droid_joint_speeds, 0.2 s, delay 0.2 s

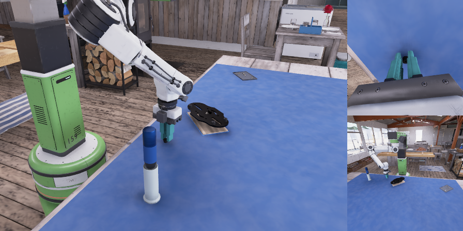R joints 68 98 -133 127 -113 53 -17, 572 -98 25, -1 -2 -100, 99 -14 -1, 16. Torso joints 401. Base. Camera 951 -876 557, -37 81 -46, 91 42 0

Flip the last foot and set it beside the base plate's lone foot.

[0.93, -0.46, 0.15, -0.39, 1.38, 0.02, -2.21, 0.85, -0.031, 0.000, 0.000, 0.00]
